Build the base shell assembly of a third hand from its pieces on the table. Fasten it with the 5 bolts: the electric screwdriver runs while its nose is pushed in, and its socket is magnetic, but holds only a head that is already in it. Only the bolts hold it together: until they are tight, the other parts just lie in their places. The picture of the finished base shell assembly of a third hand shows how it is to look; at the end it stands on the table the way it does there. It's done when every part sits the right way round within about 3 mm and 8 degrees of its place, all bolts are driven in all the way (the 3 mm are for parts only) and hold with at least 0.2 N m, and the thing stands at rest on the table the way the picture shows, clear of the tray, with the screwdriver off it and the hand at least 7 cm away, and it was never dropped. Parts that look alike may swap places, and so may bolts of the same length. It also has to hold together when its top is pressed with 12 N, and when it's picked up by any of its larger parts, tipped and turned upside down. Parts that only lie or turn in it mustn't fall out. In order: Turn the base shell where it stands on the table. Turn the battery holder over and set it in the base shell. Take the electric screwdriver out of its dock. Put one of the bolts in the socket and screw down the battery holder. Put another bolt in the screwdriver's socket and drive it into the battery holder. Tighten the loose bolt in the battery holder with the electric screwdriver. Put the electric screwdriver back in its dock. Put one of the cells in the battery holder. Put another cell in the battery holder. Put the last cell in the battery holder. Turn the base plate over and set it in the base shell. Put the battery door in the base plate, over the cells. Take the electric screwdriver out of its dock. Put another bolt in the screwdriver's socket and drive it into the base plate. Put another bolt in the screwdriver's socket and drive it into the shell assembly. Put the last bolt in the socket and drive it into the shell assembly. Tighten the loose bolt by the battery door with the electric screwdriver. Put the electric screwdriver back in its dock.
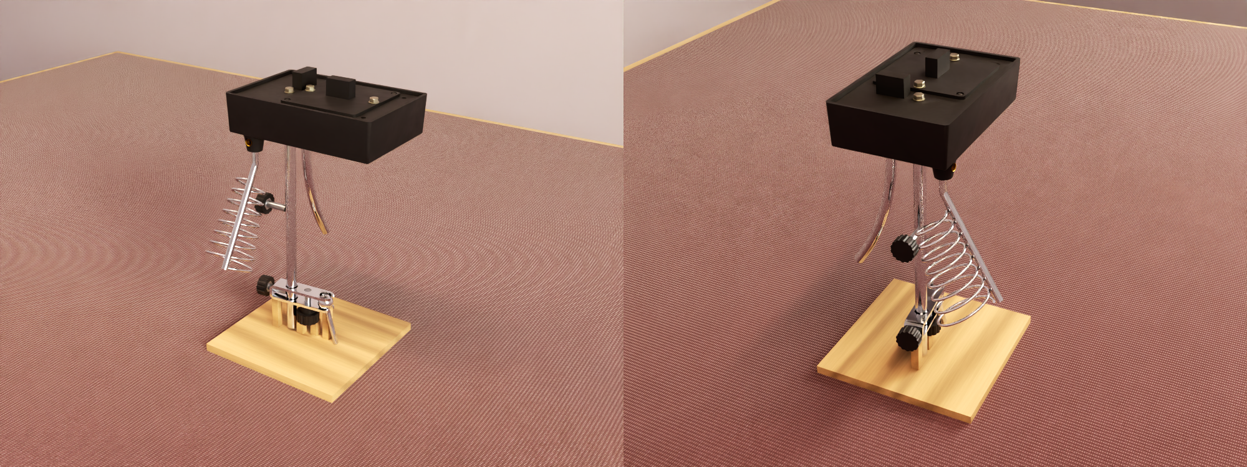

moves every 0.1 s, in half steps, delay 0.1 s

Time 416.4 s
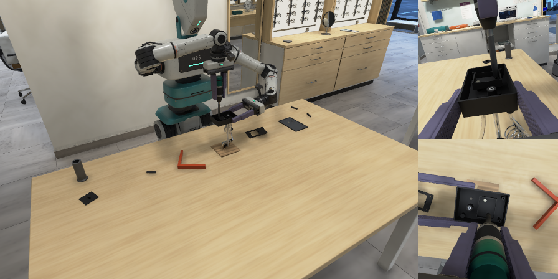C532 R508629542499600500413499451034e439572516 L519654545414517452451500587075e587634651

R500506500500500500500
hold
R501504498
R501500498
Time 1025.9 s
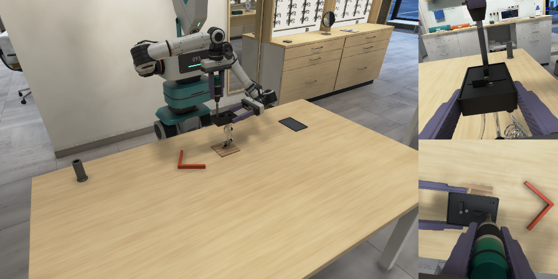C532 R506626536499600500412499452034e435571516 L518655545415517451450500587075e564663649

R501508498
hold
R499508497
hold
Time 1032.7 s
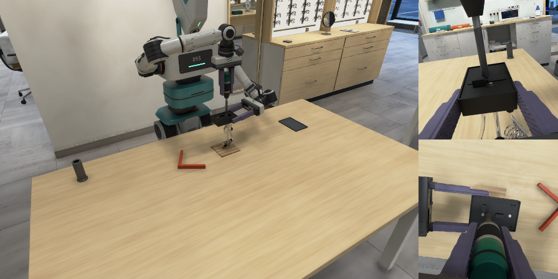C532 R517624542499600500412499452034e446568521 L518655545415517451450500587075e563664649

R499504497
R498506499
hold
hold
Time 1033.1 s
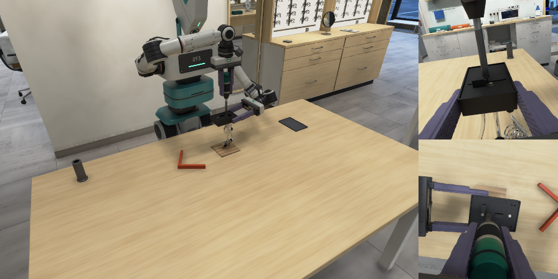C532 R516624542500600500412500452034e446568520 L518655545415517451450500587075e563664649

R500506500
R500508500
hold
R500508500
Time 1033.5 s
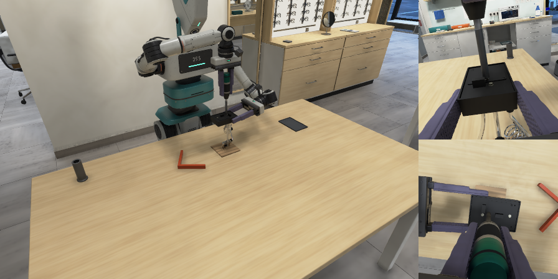C532 R516625543500600500412500452034e446569520 L518655545415517451450500587075e563664649

hold
hold
R498508499
R498510499
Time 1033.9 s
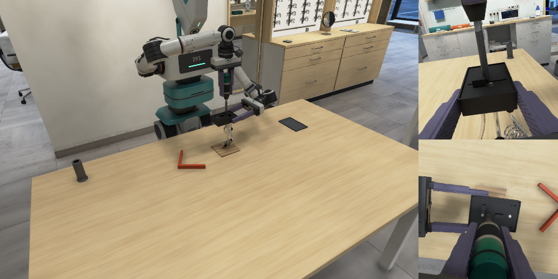C532 R516625543499600500412500452034e446569520 L518655545415517451450500587075e563664649

R501510498
R501510498
hold
hold
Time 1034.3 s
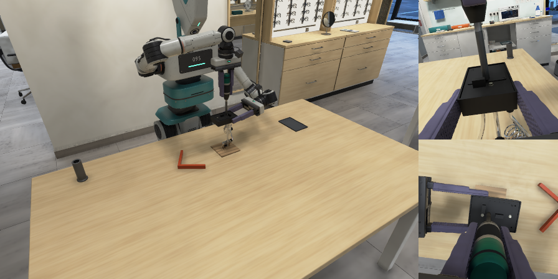C532 R516626542499600500412500452034e446569520 L518655545415517451450500587075e563664649

hold
hold
hold
hold
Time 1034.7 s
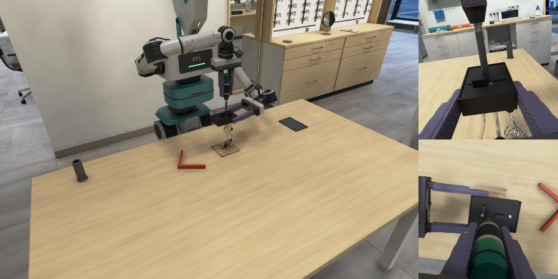C532 R516626543499600500412500452034e446569520 L518655545415517451450500587075e563664649

hold
hold
hold
hold
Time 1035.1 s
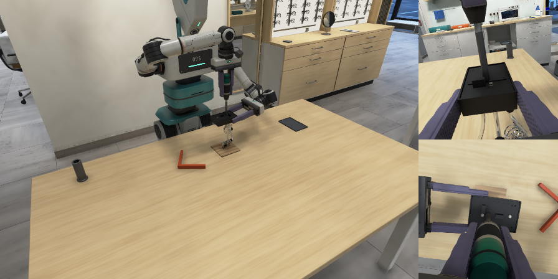C532 R516626543499600500412500452034e446569520 L518655545415517451450500587075e563664649

hold
hold
hold
hold
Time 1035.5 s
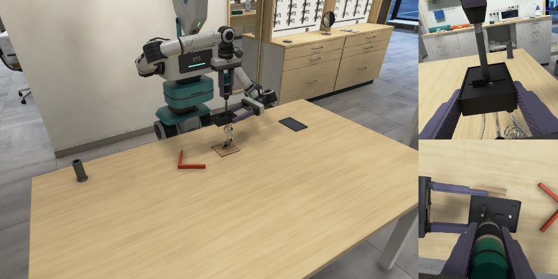C532 R516626542499600500412500452034e446569520 L518655545415517451450500587075e563664649

hold
hold
hold
hold
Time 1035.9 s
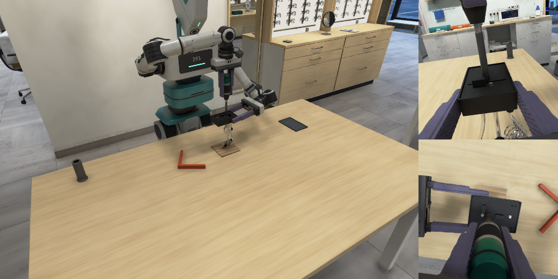C532 R516626542499600500413500451034e446569520 L518655545415517451450500587075e563664649

hold
hold
R498508499
hold
hold
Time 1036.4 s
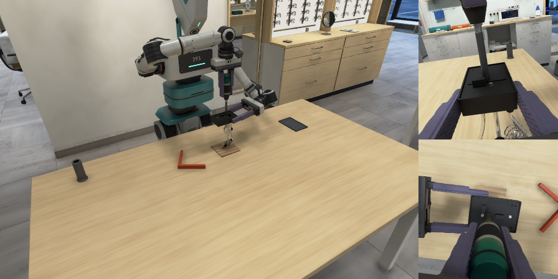C532 R516626543500600500412500452034e446569520 L518655545415517451450500587075e563664649

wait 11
R500506500
R500502500
R500500500
R500498500
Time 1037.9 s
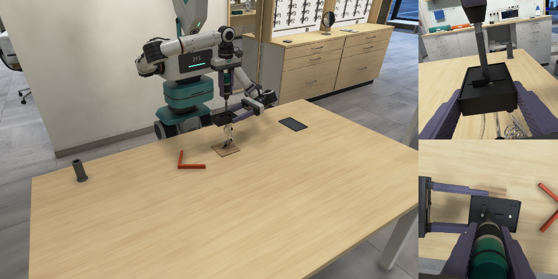C532 R516626543499600500412500452034e446569520 L518655545415517451450500587075e563664649

hold
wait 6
R500498500
R500492500
R500484500
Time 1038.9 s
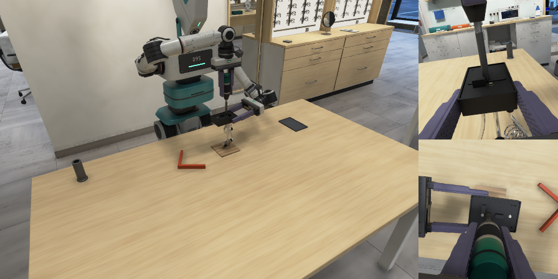C532 R516625543499600500412499452034e446569520 L518655545415517451450500587075e563664649

R499472502
R499468502
R500466500
R501466498
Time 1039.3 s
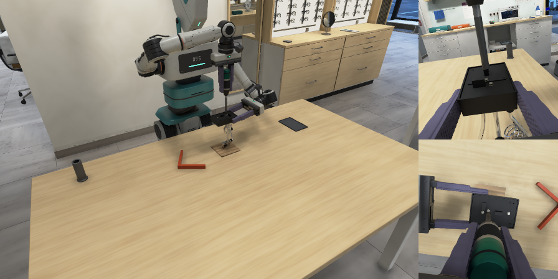C532 R516619543499600500412499452034e446566522 L518655545415517451450500587075e563664649

R501478498
hold
R500498500
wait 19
L500508500500500500506
hold
L500508500500500500514
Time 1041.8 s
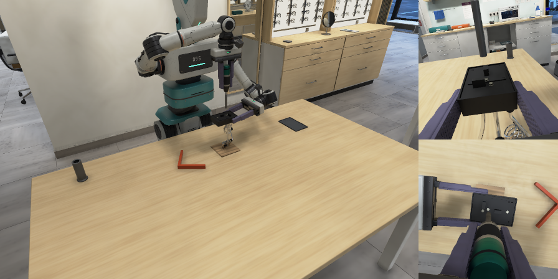C532 R516616543499600500412499452034e446565523 L518655545415517451450500587075e563664649

hold
L500506500500500500504
hold
hold
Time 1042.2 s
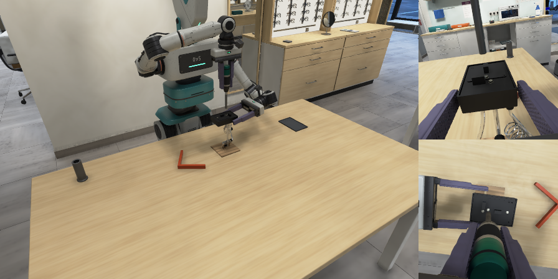C532 R516616542499600500412499452034e446565523 L518656545415518451450500587089e563664649

hold
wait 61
R497492497 L505498504500500500514
R489482490 L518496510
R470478477 L532494519
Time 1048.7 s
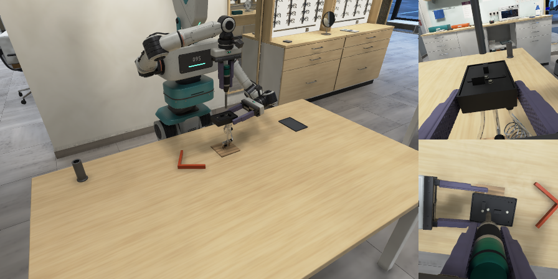C532 R516615542499600500412499452034e445564522 L519656546415517451450500587083e563663650

R439488461 L546490528
R418500450e412498473 L556486533
R411508443e403494481 L563486538
R412510442 L568486541
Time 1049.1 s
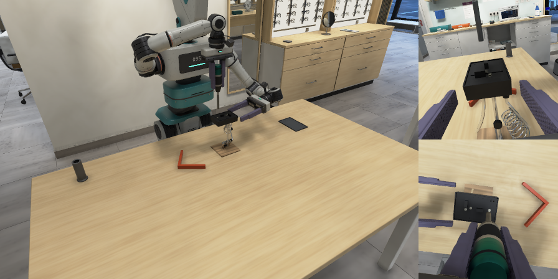C532 R504614534500600500412500452034e433564518 L529654551415518451450500586097e566661654

R415514438499502502500 L574484543
R418518437499504502500 L574484543
R417518439499506502500 L572488543
R418522442499508502500e420528501 L564490536
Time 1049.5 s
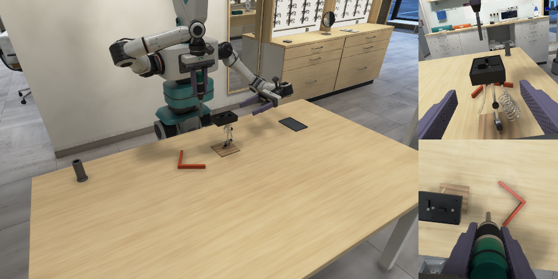C532 R485617521499600500412500453034e413569515 L545650560415518451450500586097e571656660

R417528439499508502500 L547490524
R415528438499508502500 L527494513
R415524438500508500500 L513496506
R418522442500508500500
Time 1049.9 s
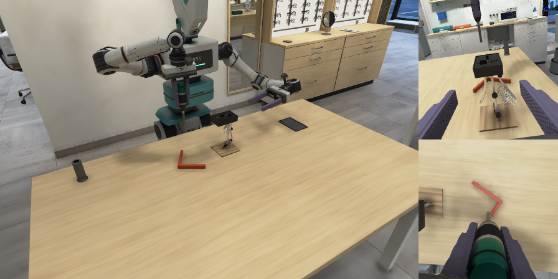C532 R464624506499600500409499459034e391579516 L556648566415517451450500587097e575652662

R419524440499508502500e439526518
R418528437499508502500
R416530436499508502500
R413530438497508501500
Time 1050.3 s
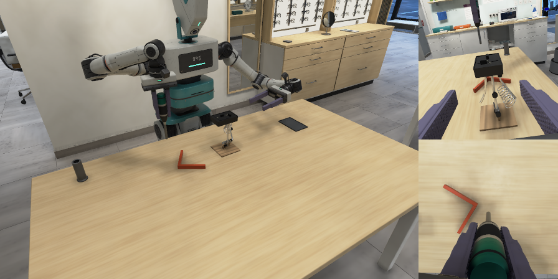C532 R448629494499600501407499464034e381584519 L556648566415517451450500587097e575652662

R416528436498508499500
R416528436500508500500
R417528439499508502500
R418526442497508501500
